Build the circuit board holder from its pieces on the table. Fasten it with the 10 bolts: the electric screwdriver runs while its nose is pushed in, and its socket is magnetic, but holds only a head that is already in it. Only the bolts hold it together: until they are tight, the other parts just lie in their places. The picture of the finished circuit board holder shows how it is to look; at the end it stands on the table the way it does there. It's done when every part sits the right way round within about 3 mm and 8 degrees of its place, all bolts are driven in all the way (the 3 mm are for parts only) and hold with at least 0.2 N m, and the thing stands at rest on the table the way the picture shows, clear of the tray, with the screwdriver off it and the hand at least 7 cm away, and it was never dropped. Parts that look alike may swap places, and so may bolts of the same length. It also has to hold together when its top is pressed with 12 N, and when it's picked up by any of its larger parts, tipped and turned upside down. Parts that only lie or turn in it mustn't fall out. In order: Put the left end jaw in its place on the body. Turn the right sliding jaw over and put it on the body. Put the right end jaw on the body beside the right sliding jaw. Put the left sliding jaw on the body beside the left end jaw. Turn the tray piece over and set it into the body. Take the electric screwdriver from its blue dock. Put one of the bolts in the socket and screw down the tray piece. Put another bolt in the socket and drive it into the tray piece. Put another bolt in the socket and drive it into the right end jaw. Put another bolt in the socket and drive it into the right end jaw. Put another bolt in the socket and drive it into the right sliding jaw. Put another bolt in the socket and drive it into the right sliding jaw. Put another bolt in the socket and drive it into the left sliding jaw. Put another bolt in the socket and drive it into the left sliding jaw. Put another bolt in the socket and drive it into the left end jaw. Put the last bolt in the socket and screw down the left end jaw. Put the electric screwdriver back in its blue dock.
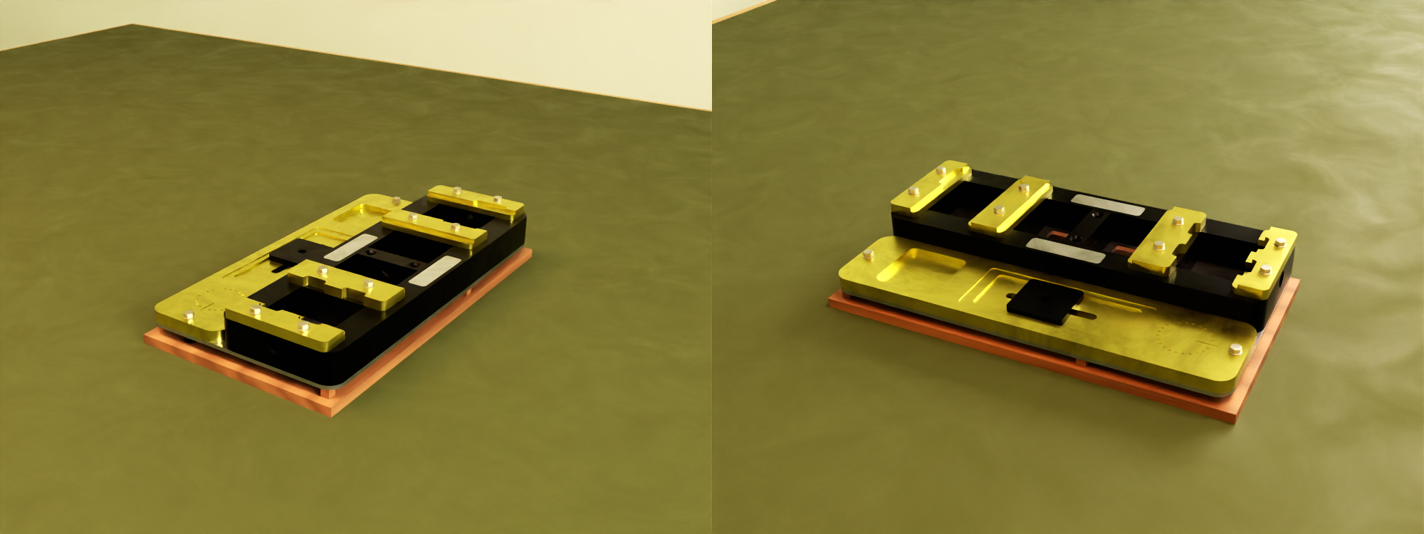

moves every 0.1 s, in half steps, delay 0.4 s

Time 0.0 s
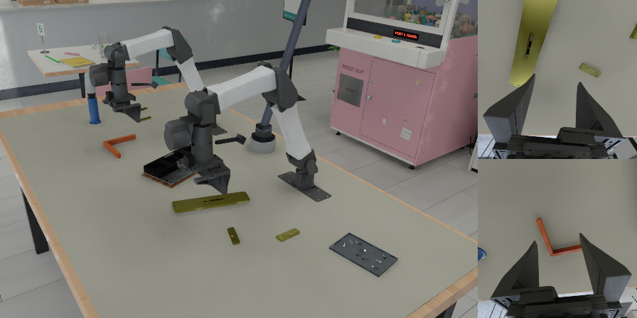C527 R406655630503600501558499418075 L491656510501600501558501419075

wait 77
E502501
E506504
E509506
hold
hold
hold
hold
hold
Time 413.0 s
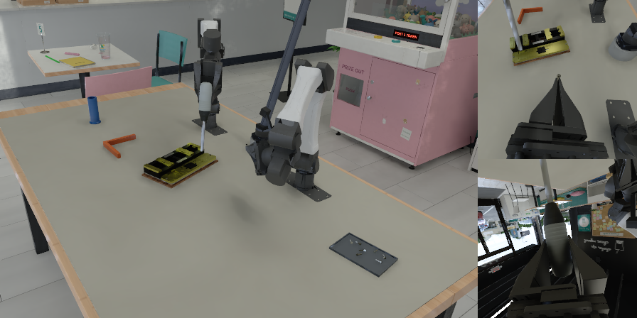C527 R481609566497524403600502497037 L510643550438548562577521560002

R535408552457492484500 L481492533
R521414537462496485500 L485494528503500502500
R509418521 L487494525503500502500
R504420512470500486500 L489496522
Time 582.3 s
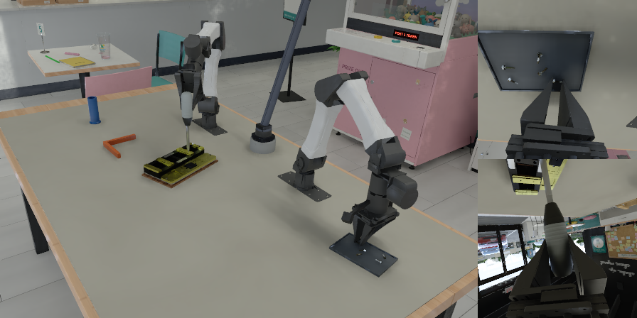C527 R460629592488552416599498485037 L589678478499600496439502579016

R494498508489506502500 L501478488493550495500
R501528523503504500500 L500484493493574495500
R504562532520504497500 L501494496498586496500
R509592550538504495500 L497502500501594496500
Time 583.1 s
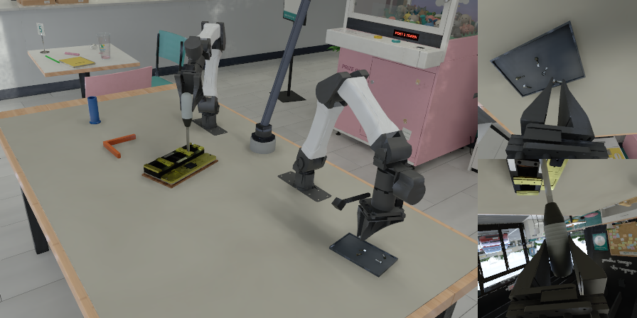C527 R460631593486551415599498483037 L589673477500600494491506599016

R511622574 L498502499501596496500
R511622574 L498502499501588496500
R511622574 L498504499500576497500
L491516499503552500500
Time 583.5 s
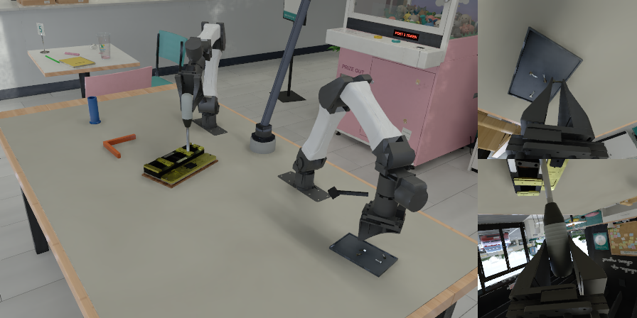C527 R460631594486550415598498483037 L589673478499600494554505584016

R510622576 L484528501506526502500
L483532500506508502500
R511620574 L489526502
L493524503
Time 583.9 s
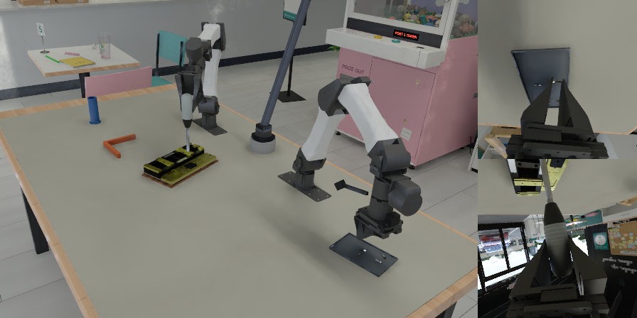C527 R460632594486550415598498483037 L588673478499600495587504549016

L495524504
R511622574
L497514505504500501515
L496512502503500500508
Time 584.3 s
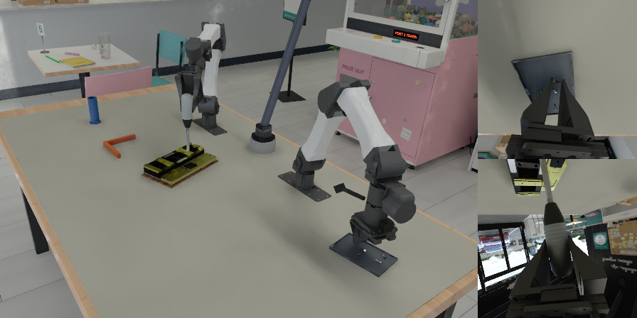C527 R460632594486550415598498483037 L586677478498600496589503546016

hold
L498510503502500501496
hold
hold
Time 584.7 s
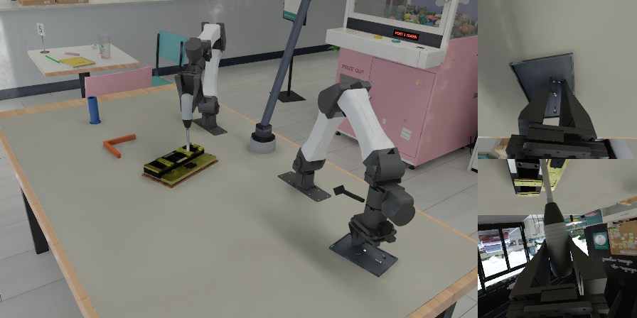C527 R460632594486550415598498483037 L586678478498600497589503546031

L495510504503500502497
hold
R511622574 L498506503
L497486500500500500500
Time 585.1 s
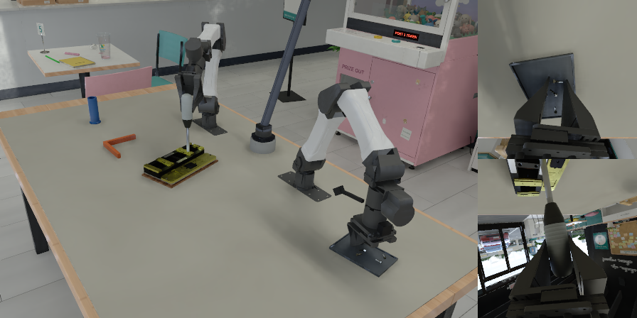C527 R460632594486550415598498483037 L586678478498600496589503546027

R510622576 L495462497497500500500
L496450495496498499500
L499448492494496498496
R510620573 L499460492494476498500
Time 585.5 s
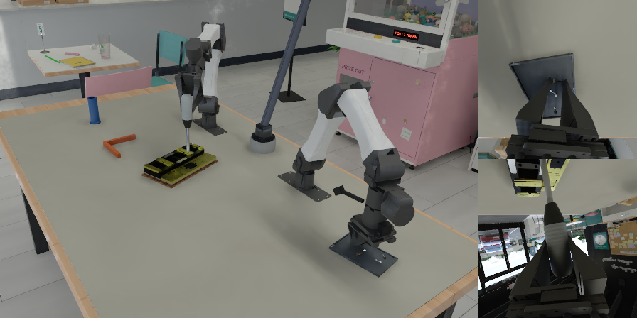C527 R460632594486550415598498483037 L586678478498600497589503546024

R510622573 L499474492494450501496
L499484492496426502500
L502490497498412503497
L503492502499404504500
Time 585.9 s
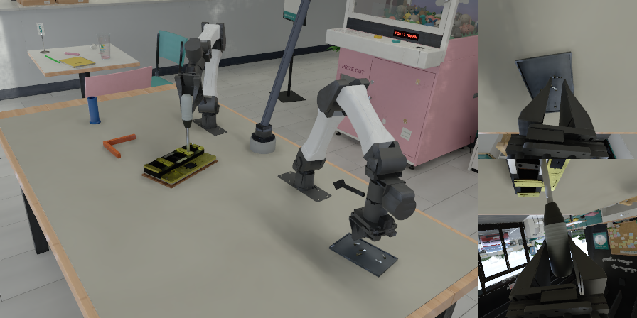C527 R459632594486550415598498483037 L586672479498600497587503550020

L502496504501398506500
L502496501499400504500
L500496500499402504500
R511622574 L500494500498410503500
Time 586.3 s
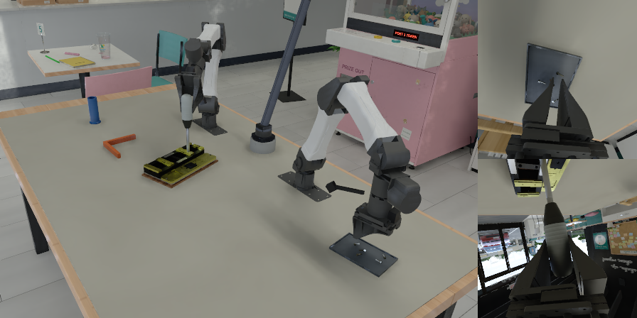C527 R459632594486550415598498483037 L586671477499600495550505587013

L503496500498420503500
L509498504499438502500
R510620576 L519502508502456501500
L520502509500470500500
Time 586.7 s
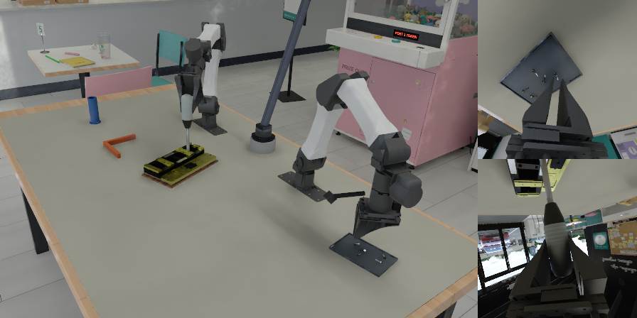C527 R460632594486550415598498483037 L586671478499600496489504599013

L517500507500478500500
L509498504500486500500
hold
R512622577 L503496502500496497500
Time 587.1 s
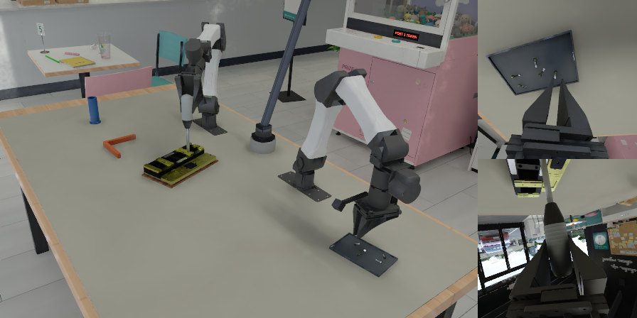C527 R459633594486550415599498483037 L588671478499600497459502591013

hold
R510622576
hold
hold
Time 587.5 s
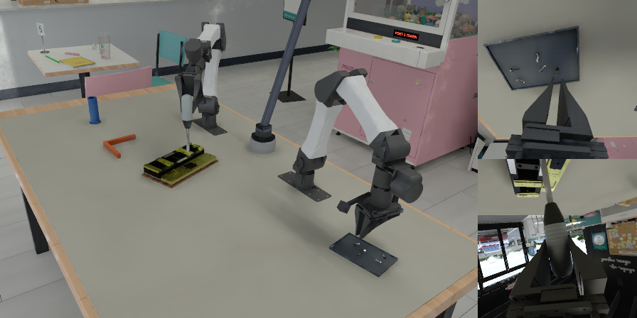C527 R460633594487550415599498484037 L589672479499600497454502589013

R508622575
hold
hold
hold
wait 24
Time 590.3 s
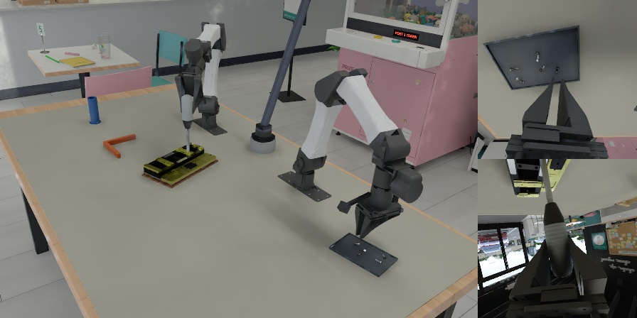C527 R460633594487550414599498484037 L589672479499600497454502589013

hold
hold
hold
hold
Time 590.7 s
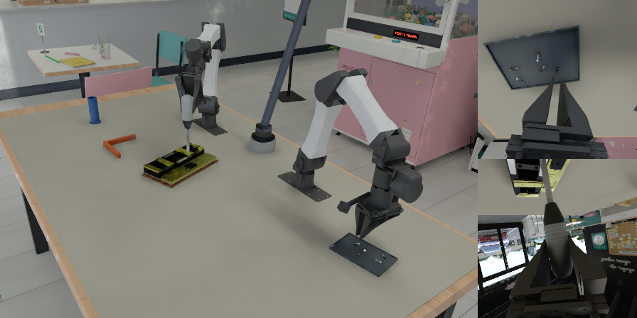C527 R460633594487550414599498484037 L589672479499600497454502589013

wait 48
L502498501
L498512499500498500500
L498526496503500500500
L498532496
L497532498
L497528500
L496526502
L496522502
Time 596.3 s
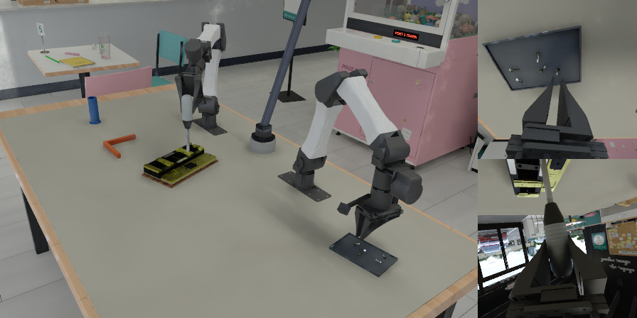C527 R460633594487550414599498484037 L589674478499600497454502589013

L498520503
L498518506
L497520508504500501500
hold
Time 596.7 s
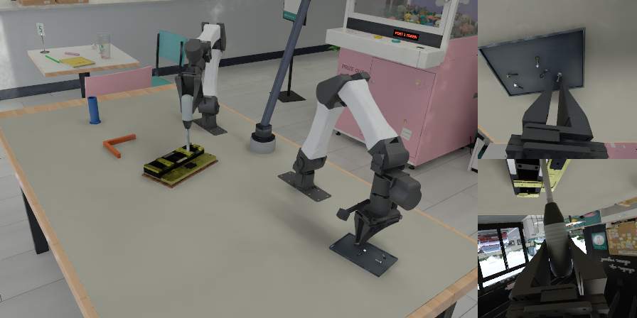C527 R460633594487550414599498484037 L589677478499600497454502589013

L496518509504500501497
hold
L495518511506500502497
hold
L495518511507500500497
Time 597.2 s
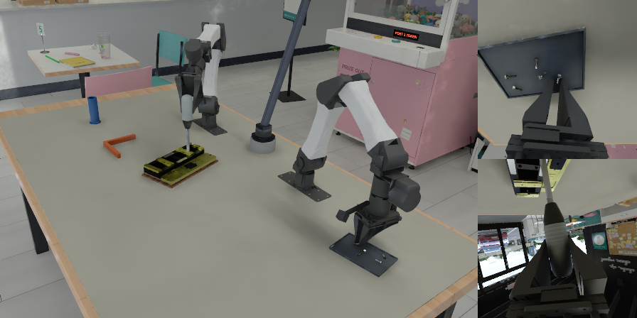C527 R460633594487550414599498484037 L589678478499600497454502589013

hold
hold
hold
hold
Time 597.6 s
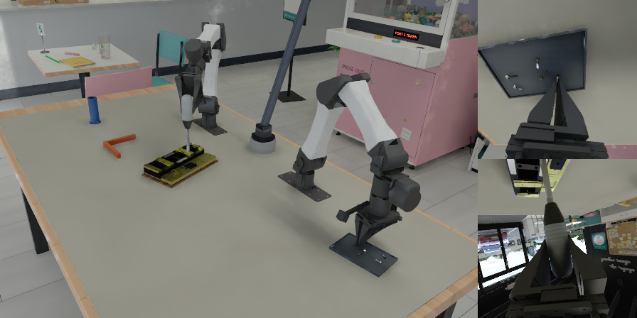C527 R460633594487550414599498484037 L589678477499600497454503589002

L495518511506500502506
hold
hold
hold
hold
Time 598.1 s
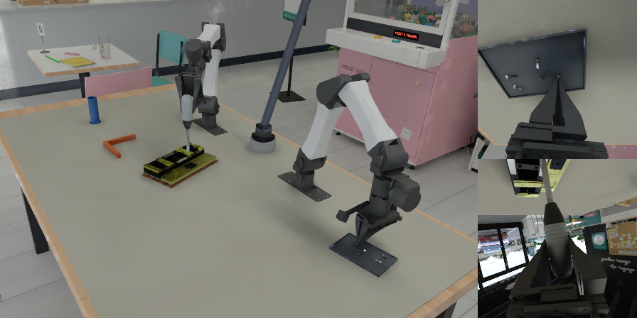C527 R460633594487550414599498484037 L589678477499600497454503589002

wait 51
R508606562547502492500 L496510509504500501500
R505580545536502494500 L498496503
R500554527525502496500 L497482500500500500500
R497528510513502499500 L497468493498500499500
R496502499502502501500 L495460489496502499500
R493474490492502501500 L488452489493506500500
R494448481480502503500 L480452493493508503500
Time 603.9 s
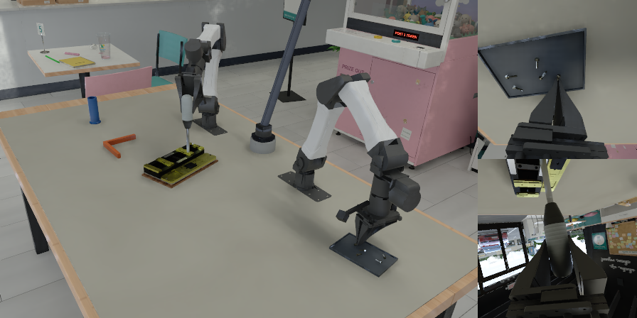C527 R460632594487550414599498484037 L588677478499600498454501589002

R495426477472500505500 L473454496494510505500
R494416474 L456464503496516509500
R494416474475500504500 L429476513500526514500
R493406475477500505500 L412482521499534519500
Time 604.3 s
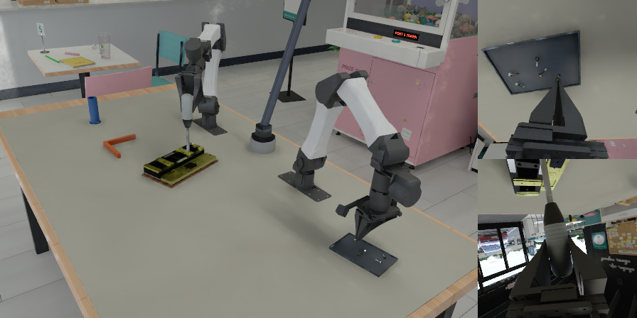C527 R460631594487549414599498484037 L586672478497600497456501590002

R493390478 L405486531499536522500
R508370469465498507500 L406486539501536523500
R528360454457494509500 L407486542503536524500
R554368448451488510500 L408486543503536524500
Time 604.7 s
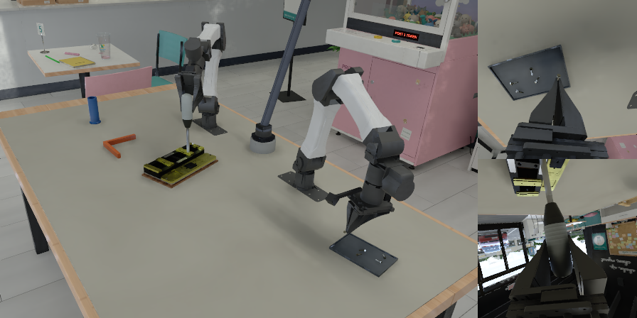C527 R460630593487550414599498484037 L576668479489599498469499595002

R579384448445484508500 L409486546501534523500
R592392453442484506500 L411484550501534523500
R598392462440484502500 L416480553501534523500
R602388477440484494500 L421480557501534526500
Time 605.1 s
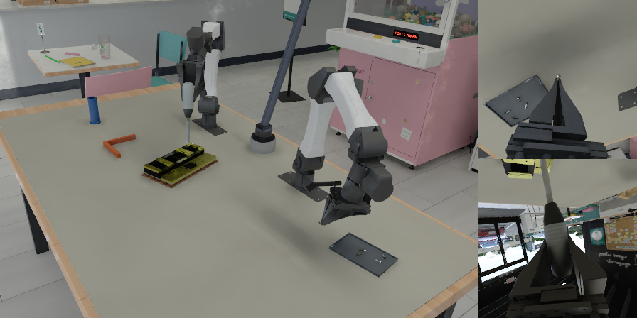C527 R464617590489541410599500487037 L559666485475597503491495599002

R604382488439484489500 L423478560501534526500
R596380499442486486500 L426476563503534527500
R577382506446488483500 L432472565503534527500
R554392511453492484500 L437470568503534527500
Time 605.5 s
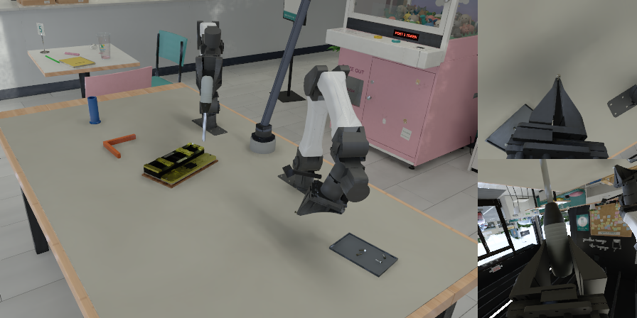C527 R482610584499522403600501499037 L544663494463592510513495599002

R534402512460494484500 L439470572503534527500
R517410510466498486500 L438468576503532527500
R505416506468500487500 L440468578503532527500
L445466581505532528500
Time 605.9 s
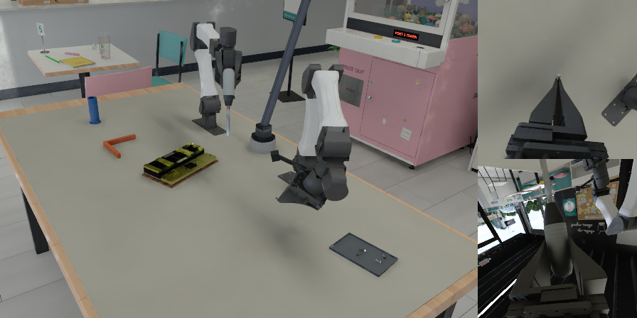C527 R497603584508506401600498508037 L532659505451585521535497594002

L452466581506532529500
L460466580506530529500
L465466581506528529500
L467464585506528529500
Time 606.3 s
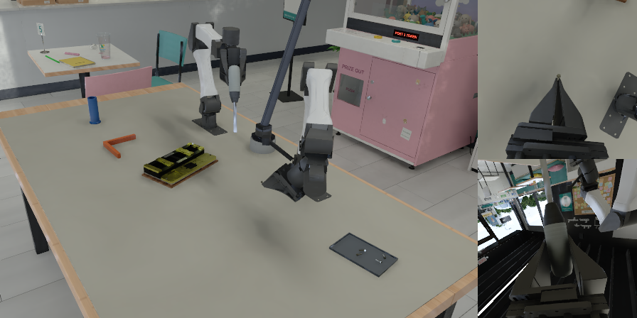C527 R500602584510503401599497510037 L521654518444576533553502585002

L469460588508528530500
L470462587506526529500
L474468582505524528500
L476476579504518522500
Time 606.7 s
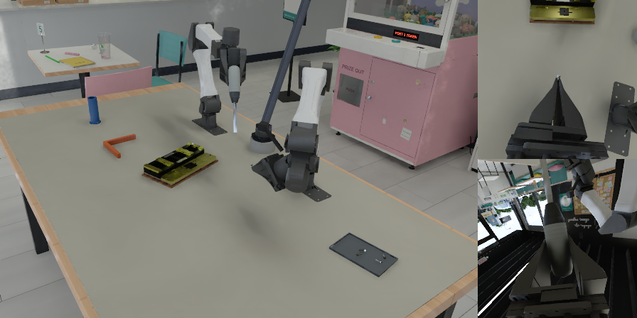C527 R500602584510503401599497510037 L514648532439564547567510573002

L474480575506514516500
L473482569506508509500
L474486558505504506500
L479494547503502502500
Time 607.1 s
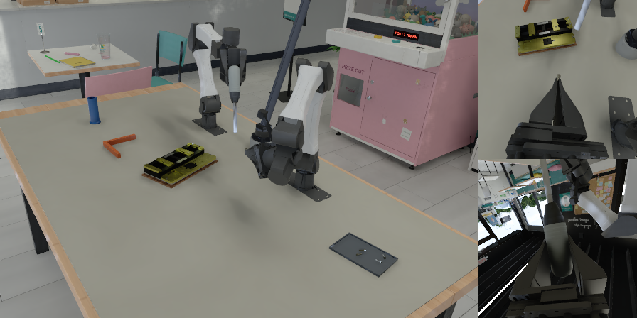C527 R500602584510503401599497510037 L509643547438551559575520563002

L482500539503502502500
L485502531
L488500528
L491498520502502501500
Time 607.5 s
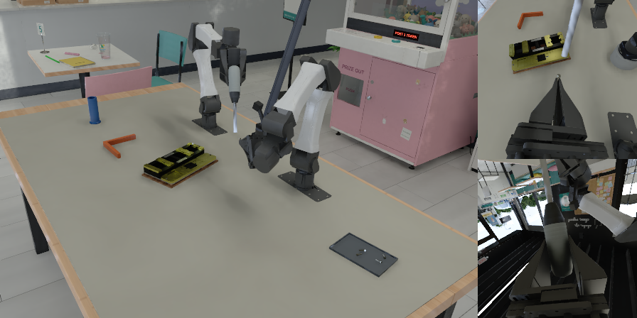C527 R500602584510503401599497510037 L504640558438547563577521560002

L496498512
hold
hold
hold
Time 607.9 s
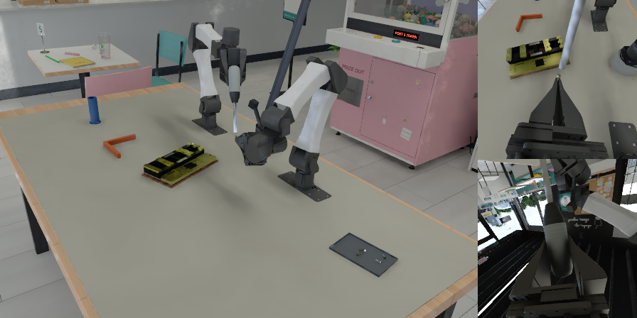C527 R500602584510503401599497510037 L502640563439547564578521559002

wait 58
L501494506
L501488508503500500500
L500484510
L499480509
L498480506
L495482504
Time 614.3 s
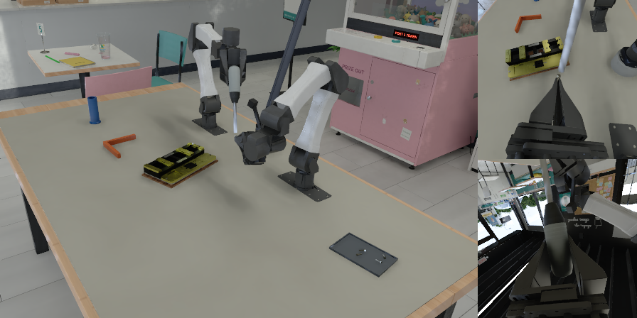C527 R500602585510503401599497510037 L502640563439547564578521559002

R500426503475500490500 L497482505502500504500
R502438501479500492500 L498478506504502505500
R503450500483500493500 L498474506506502509500
R503460500486500495500 L497470508507502510500
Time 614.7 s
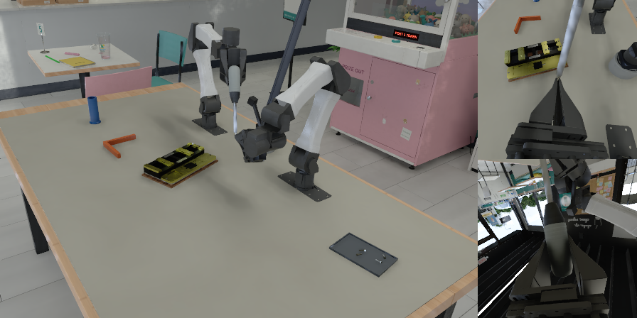C527 R500602584510502401599497510037 L502638565439547564578520559002

R502466497489500495500 L497468508
hold
L497468508
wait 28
L498470506
R501466498 L497472500507500510500
R501468498488500496500 L497474498507500507500
R501470498490502497500
R497472498 L496474499507500507500
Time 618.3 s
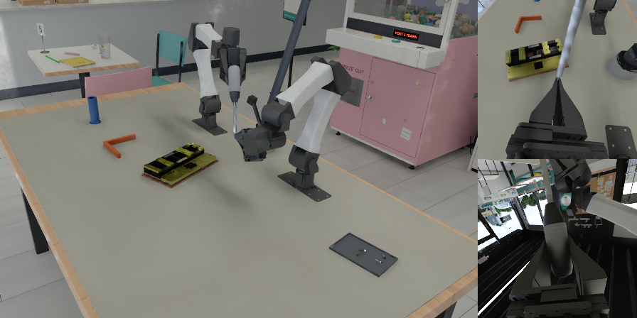C527 R500602584510502400600497509037 L502638565439547564578520559002

R497474498
L497476500
R501470498491500496500 L497474500
R501468498489500495500
L496474502
hold
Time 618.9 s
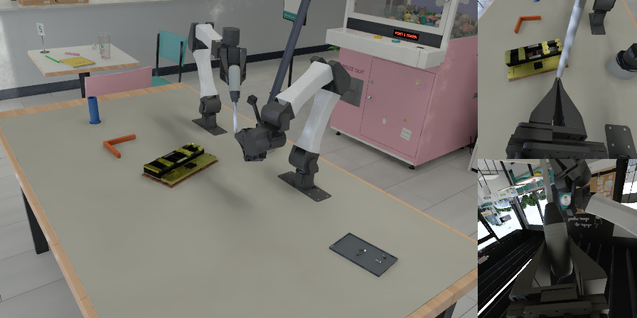C527 R500602584510502400600497509037 L502638564440547564578519559002

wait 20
R501468498
hold
hold
hold
hold
hold
hold
hold
R500484500494500498500 L497466505510500510500
R500516500504500501500 L498448516517502514500
R503552502515498506500 L497430522524504522500
R503588507529498511500 L497412525529504528500
R501608508535498513500 L497404525532504530500
R500610507 L495404521531504532500
R499592504529500511500 L494416515528502530500
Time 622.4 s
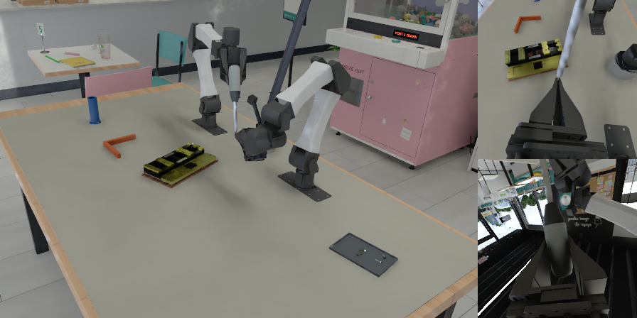C527 R500602585510502401599497510037 L502637565440547565579518559002

R504554501515500506500 L491436509518502523500
R501512498502500501500 L492456504511500515500
R500470500488500496500 L496478502504500508500
R500446503481500492500 L499486502502500504500
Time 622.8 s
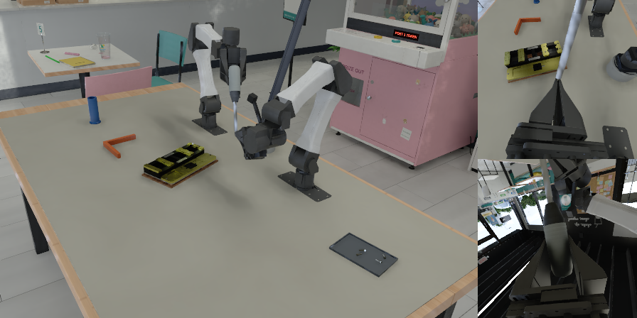C527 R500603585510502401599497510037 L502636566441546566579518559002

R500444503479500492500 L500488503
L500488503503502502500
hold
hold
hold
